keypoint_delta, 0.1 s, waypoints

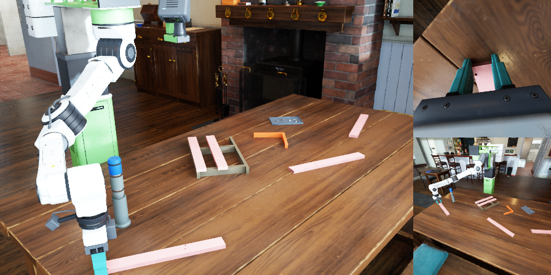R -270 613 753, 0 100 0, -29 0 96, 34. Base. Camera 625, -1 36 93, 100 3 0

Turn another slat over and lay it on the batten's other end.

R500492501490500532510500467 B500500500
